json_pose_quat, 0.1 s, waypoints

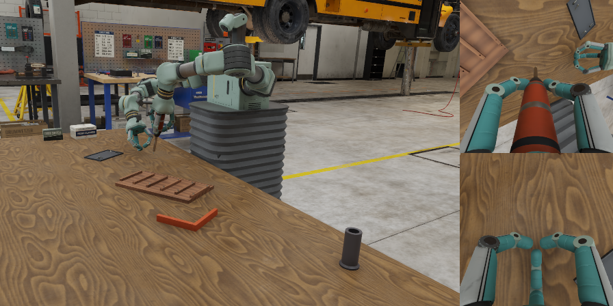R 442 -130 35, 0 64 -77, 82 -44 -37, 14, tips 0 -15 133, 13 7 132, -13 7 132. L 461 96 173, 2 -39 -92, 34 -86 37, 25, tips 0 21 145, 18 -10 145, -18 -10 145. Base. Camera 1074 1505 502, -54 -80 -27, -83 55 4
{"right": {"position": [0.442, -0.130, 0.035], "rotation": [0.301, -0.834, -0.435, -0.156], "gripper": 0.014, "thumb": [0.000, -0.015, 0.133], "index": [0.013, 0.007, 0.132], "middle": [-0.013, 0.007, 0.132]}, "left": {"position": [0.461, 0.096, 0.173], "rotation": [0.198, 0.965, 0.172, -0.025], "gripper": 0.025, "thumb": [0.000, 0.021, 0.145], "index": [0.018, -0.010, 0.145], "middle": [-0.018, -0.010, 0.145]}, "base": [0.000, 0.000, 0.000]}

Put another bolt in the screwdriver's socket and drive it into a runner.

{"right": {"position": [0.460, -0.154, 0.037], "rotation": [0.251, -0.920, -0.291, -0.083], "thumb": [0.000, -0.015, 0.132], "index": [0.013, 0.008, 0.132], "middle": [-0.013, 0.008, 0.132]}, "left": {"position": [0.476, 0.165, 0.181], "rotation": [0.099, 0.971, 0.218, -0.010], "gripper": 0.011, "thumb": [0.001, -0.005, 0.129], "index": [-0.018, 0.009, 0.115], "middle": [0.020, 0.007, 0.115]}, "base": [0.000, -0.001, 0.000]}
